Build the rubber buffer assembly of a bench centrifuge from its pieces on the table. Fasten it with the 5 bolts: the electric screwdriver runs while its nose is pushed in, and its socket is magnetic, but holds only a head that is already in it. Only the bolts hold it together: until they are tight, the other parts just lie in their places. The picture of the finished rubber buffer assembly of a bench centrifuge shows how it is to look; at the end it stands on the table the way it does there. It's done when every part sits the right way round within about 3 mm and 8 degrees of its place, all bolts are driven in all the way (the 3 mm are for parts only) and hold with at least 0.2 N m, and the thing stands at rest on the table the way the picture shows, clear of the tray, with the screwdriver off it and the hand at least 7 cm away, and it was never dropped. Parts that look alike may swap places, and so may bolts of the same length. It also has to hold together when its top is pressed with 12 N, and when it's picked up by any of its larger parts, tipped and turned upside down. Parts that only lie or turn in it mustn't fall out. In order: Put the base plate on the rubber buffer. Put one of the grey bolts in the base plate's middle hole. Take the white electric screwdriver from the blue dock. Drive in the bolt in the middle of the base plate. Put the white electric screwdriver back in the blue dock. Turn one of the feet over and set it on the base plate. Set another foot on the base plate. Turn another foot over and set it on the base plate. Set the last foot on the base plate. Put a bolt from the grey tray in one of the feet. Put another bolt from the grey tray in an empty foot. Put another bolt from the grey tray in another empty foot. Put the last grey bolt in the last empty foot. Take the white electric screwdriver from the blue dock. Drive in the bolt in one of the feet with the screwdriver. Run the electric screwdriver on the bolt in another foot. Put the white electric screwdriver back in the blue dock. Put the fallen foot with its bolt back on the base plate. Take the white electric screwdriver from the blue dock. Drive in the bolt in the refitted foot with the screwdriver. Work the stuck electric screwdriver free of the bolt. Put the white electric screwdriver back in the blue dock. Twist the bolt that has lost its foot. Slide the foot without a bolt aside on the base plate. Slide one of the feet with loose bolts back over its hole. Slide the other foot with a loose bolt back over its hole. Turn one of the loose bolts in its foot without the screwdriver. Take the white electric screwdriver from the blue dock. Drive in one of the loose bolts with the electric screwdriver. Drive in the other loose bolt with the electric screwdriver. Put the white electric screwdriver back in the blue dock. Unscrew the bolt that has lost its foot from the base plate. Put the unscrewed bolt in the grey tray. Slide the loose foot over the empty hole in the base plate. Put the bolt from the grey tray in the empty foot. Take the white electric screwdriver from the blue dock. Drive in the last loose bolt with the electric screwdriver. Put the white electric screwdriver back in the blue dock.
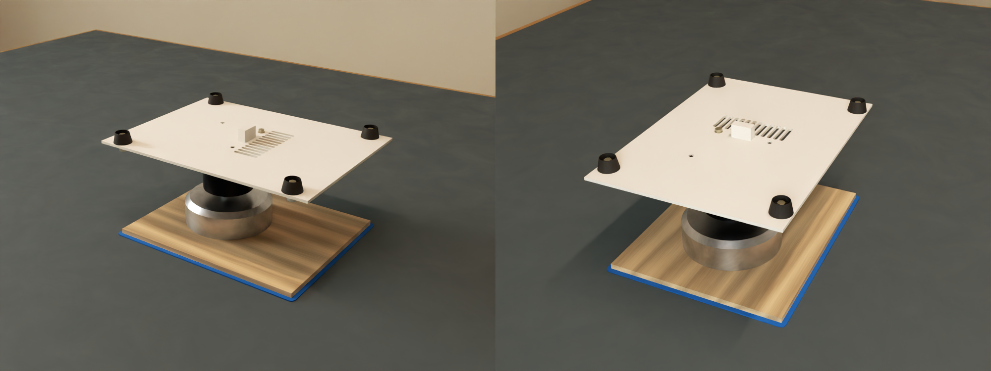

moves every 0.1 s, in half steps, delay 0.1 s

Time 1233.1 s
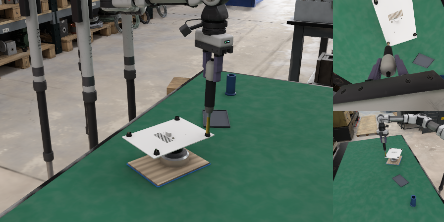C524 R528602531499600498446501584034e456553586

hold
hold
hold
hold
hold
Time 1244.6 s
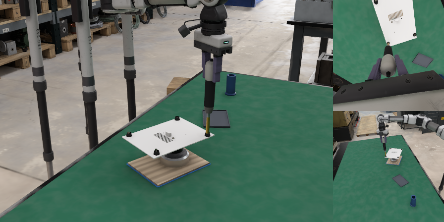C524 R528602531499600499445500584034e457554585

hold
R502500501496500499500
hold
hold
R500500500498500499500
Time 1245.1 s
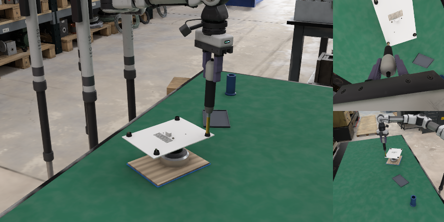C524 R528602531499600498445501584034e457554585

hold
hold
hold
hold
hold
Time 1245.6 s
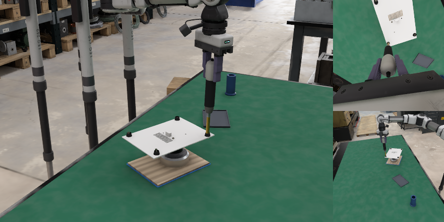C524 R528602531499600498445501584034e457554585

hold
hold
hold
hold
hold
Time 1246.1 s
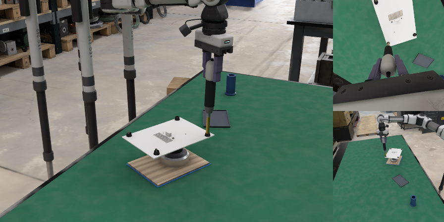C524 R528602531499600498445501584034e457554585

hold
hold
hold
hold
hold
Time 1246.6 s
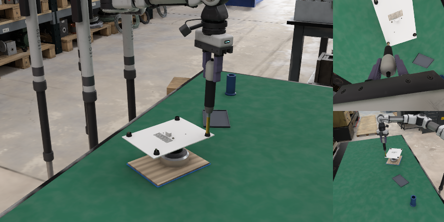C524 R528602531499600498445501584034e457554585

hold
hold
hold
hold
hold
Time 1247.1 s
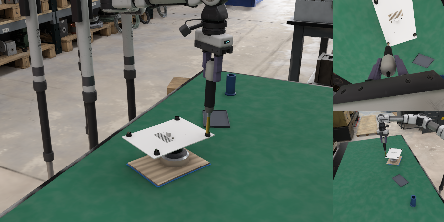C524 R528602531499600498445501584034e457554585

hold
hold
hold
hold
hold
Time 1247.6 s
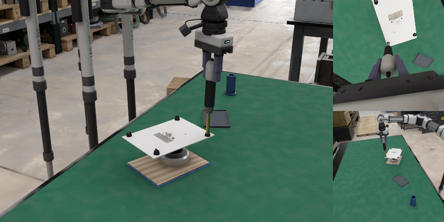C524 R528602531499600498445501584034e457554585

hold
hold
hold
hold
hold
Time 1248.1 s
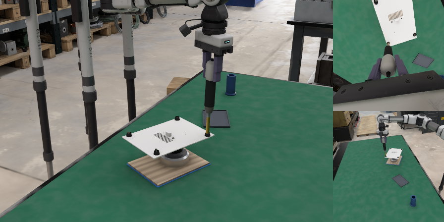C524 R528602531499600498445501584034e457554585

hold
hold
hold
hold
hold
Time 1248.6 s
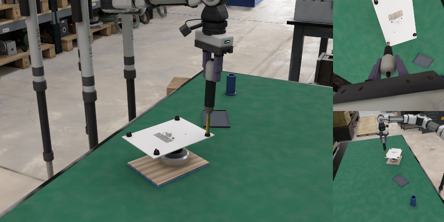C524 R528602531499600498445501584034e457554585

hold
hold
hold
hold
hold
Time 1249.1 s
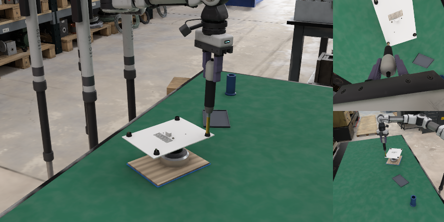C524 R528602531499600498445501584034e457554585

hold
hold
hold
hold
hold
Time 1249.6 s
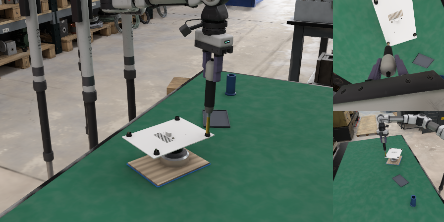C524 R528602531499600498445501584034e457554585

hold
hold
hold
hold
hold
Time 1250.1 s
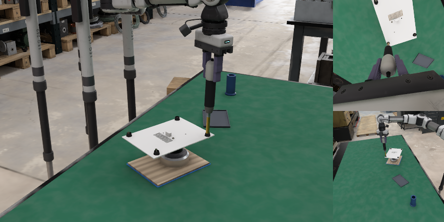C524 R528602531499600498445501584034e457554585

hold
hold
hold
hold
hold
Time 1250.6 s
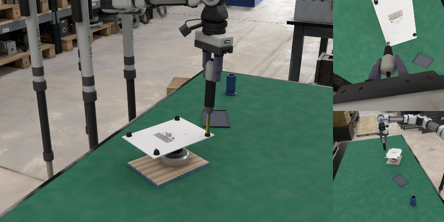C524 R528602531499600498445501584034e457554585

hold
hold
hold
hold
hold
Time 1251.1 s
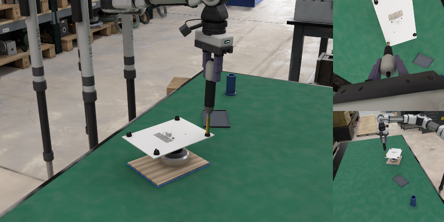C524 R528602531499600498445501584034e457554585

hold
hold
hold
hold
hold
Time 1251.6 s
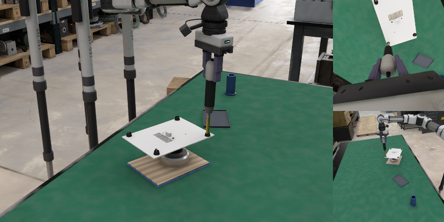C524 R528602531499600498445501584034e457554585

hold
hold
hold
hold
hold
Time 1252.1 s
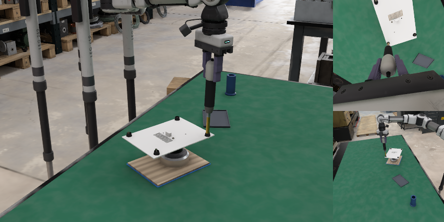C524 R528602531499600498445501584034e457554585

hold
hold
hold
hold
hold
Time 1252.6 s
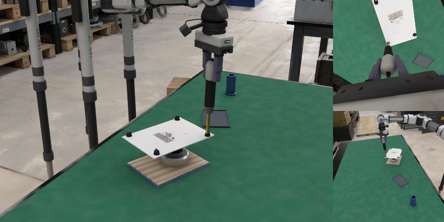C524 R528602531499600498445501584034e457554585

hold
hold
hold
hold
R501500498
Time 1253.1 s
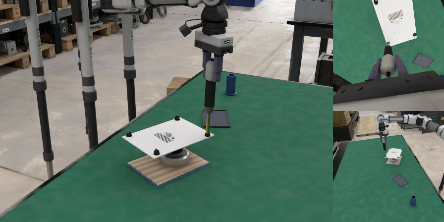C524 R528602531499600498445501584034e457554585

R502498497501500498500
R500498497
R495500496501500496500
R491500496502500494500
R489500494
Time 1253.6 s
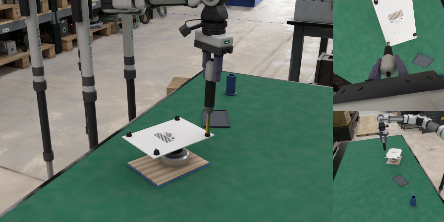C524 R527602531500600499445501584034e456554585

R491500496501500496500
hold
R495506496
R495516496
R496520495
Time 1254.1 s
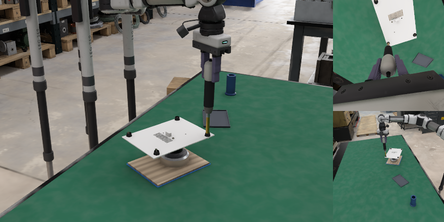C524 R527602531501600499445501584034e455555585

R495518494
R495516494
hold
R494510495
R494502495
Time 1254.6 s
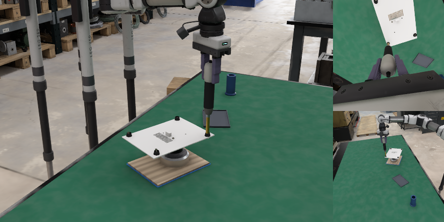C524 R527603531501600499445501584034e456555585

R494496495
R495496496
R495498496
hold
R494506495
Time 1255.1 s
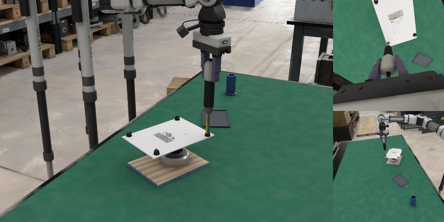C524 R527602531501600499445501584034e456554585

R495516496
R496520495
R496518495
R495516494
hold
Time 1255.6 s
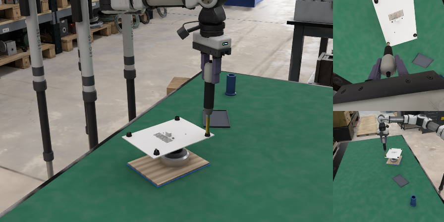C524 R527603531501600499445501583034e456555585

R494510495
R494500495
R494494495
R494494495
hold
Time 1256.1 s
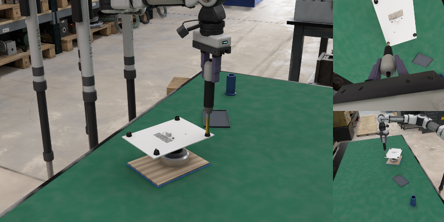C524 R527602531501600500445501584034e455554585

hold
R495506494
R495514494
R495518494
R495518494
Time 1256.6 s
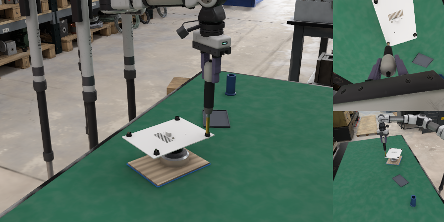C524 R527603530501600500444501583034e456555585

hold
R494514495
R494508495
R494498495
R494492495
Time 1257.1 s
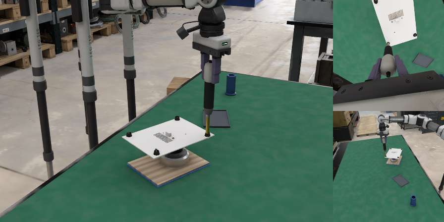C524 R527602531501600500445501584034e456554585

R495494494
hold
hold
R494504495
R494514495
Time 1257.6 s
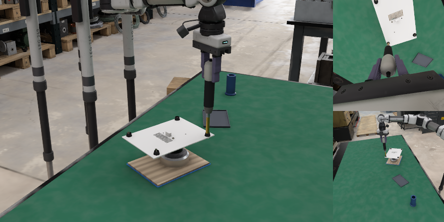C524 R527602530501600500445501583034e456554585

R495518494
R495518494
hold
R495514494500504497500
R495508494
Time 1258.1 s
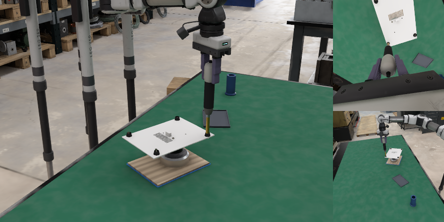C524 R527603530501600500445501584034e456555585

R496498495
R496494495
R496494495
hold
hold
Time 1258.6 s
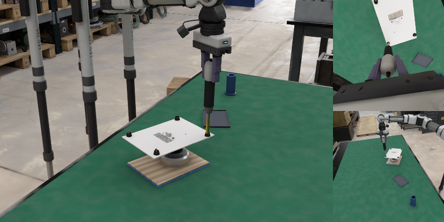C524 R527602530501600500445500584034e456554585

R494504495
R494514495
R494520495
R495518494
R495516494
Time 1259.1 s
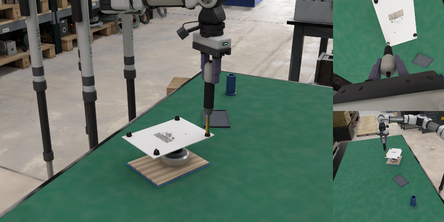C524 R527603530501600500444501583034e456555585

hold
R495510494
R496500492
R495496494
R495496494
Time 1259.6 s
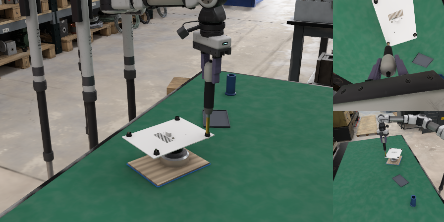C524 R527602530501600500445500584034e456554585

hold
hold
R498502496
R501502498497502500500
R504500501
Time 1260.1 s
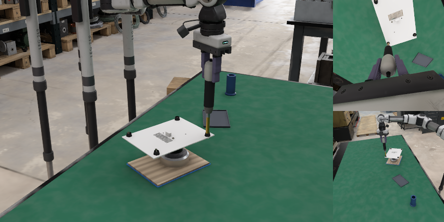C524 R527602530500600500445500584034e457554585

R506500499497500500500
R506500499497500500500
hold
R501500498498500499500
R501500498
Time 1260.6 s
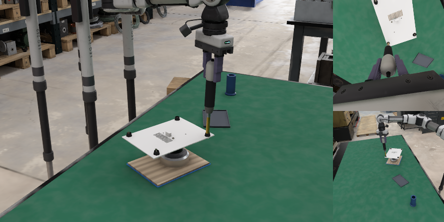C524 R528602531498600499446500584034e458554585

hold
hold
hold
hold
hold
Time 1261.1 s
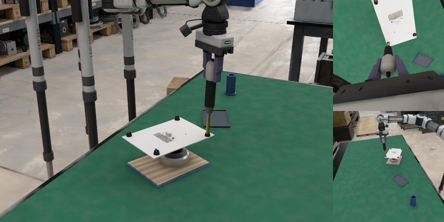C524 R528602531498600499446500584034e458554585

hold
hold
hold
hold
hold
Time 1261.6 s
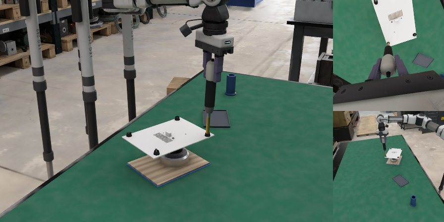C524 R528602531498600499446500584034e458554585

hold
hold
hold
hold
hold
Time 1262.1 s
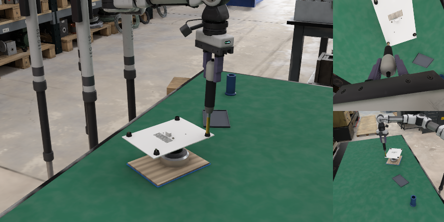C524 R528602531498600499446500584034e458553585

hold
hold
hold
hold
hold
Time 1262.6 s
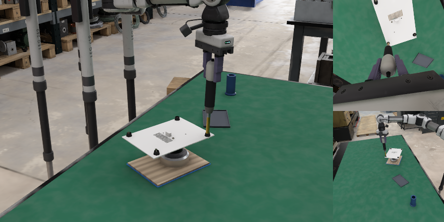C524 R528602531498600499446500584034e458553585

hold
hold
hold
hold
hold
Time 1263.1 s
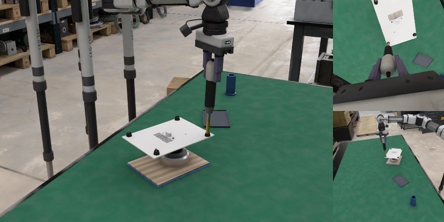C524 R528602531498600499446500584034e458553585

hold
hold
hold
hold
hold
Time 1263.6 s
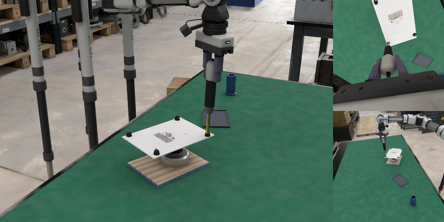C524 R528602531498600499446500584034e458554585

hold
hold
hold
hold
hold
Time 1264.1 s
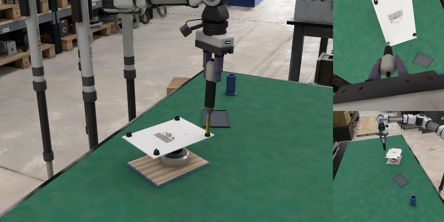C524 R528602531498600499446500584034e458554585

hold
hold
hold
hold
hold
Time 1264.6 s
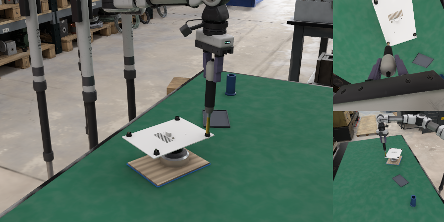C524 R528602531498600499446500584034e458554585

hold
hold
hold
hold
hold
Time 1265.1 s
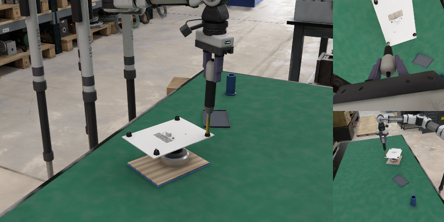C524 R528602531498600499446500584034e458554585

hold
hold
hold
R501498498
hold
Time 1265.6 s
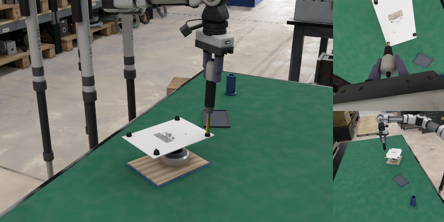C524 R528602531498600499446500584034e458553585

R498498499
R494498495501500496500
R489498494
R489498494500500493500
R491498496
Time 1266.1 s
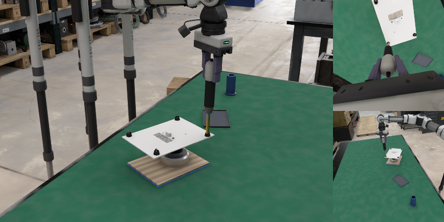C524 R527602531500600500445500584034e456554585

hold
R494506495
R495514496
R494520495
R495518496
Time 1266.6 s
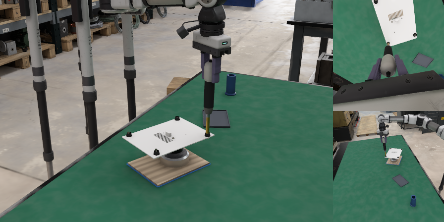C524 R527603531501600500445501583034e456555585

R494516495
hold
R494510495
R494502495
R494496495
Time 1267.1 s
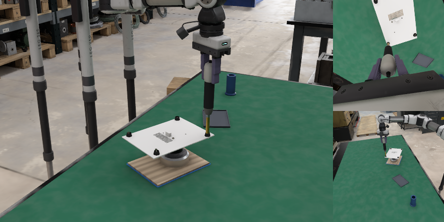C524 R527603531501600500445501584034e456554585

R492496497
hold
R494502495
R494508495
R492516497
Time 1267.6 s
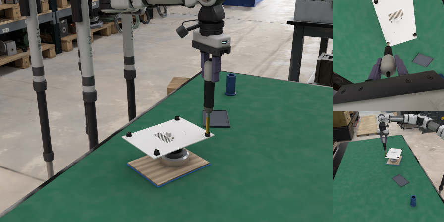C524 R527602530501600500445501584034e456554585

R492520497
R494518495
hold
hold
R494510495
